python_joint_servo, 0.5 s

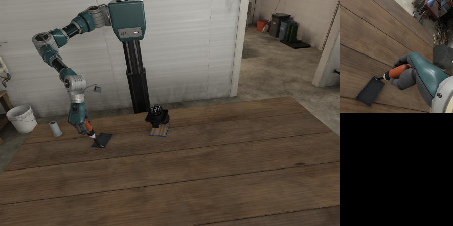R joints 73 46 -97 82 59 -55 57, 603 -222 166, -24 4 -97, 96 -15 -24, 26, tips 15 24 124, 24 65 125, 6 65 126, -10 43 56, -22 42 51. Torso joints 835. Base. Camera 1442 115 761, -83 6 -56, 12 99 -6
arm.servo_j([1.270, 0.805, -1.691, 1.435, 1.037, -0.961, 1.003])
arm.gripper.move(0.026)
arm.move_thumb(0.015, 0.024, 0.124)
arm.move_index(0.024, 0.065, 0.125)
arm.move_middle(0.006, 0.065, 0.126)
arm.move_ring(-0.010, 0.043, 0.056)
arm.move_little(-0.022, 0.042, 0.051)
torso.move(0.835)
base.move(0.000, 0.000, 0.000)

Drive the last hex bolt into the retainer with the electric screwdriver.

arm.servo_j([1.254, 0.715, -1.626, 1.173, 1.240, -1.120, 1.067])
arm.gripper.move(0.011)
arm.move_thumb(0.017, 0.056, 0.113)
arm.move_index(0.021, 0.049, 0.119)
arm.move_middle(0.006, 0.050, 0.119)
arm.move_little(-0.021, 0.041, 0.051)
